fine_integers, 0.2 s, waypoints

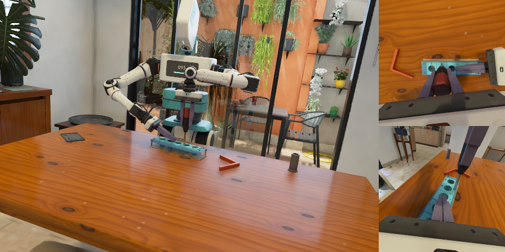R 370 79 66, -15 86 -49, 99 17 1, 0. L 405 154 175, -1 1 -100, 2 -100 -1, 34. Base. Camera 1725 634 500, -92 -32 -23, -35 93 10
37048,7931,6572,-14150,-16901,-8306,20,40478,15439,17534,-31350,-368,214,3418,0,0,0

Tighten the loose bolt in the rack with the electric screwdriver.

36960,7893,6200,-14200,-16939,-8225,511,40469,15541,17035,-31365,-372,220,0,-4,1,1
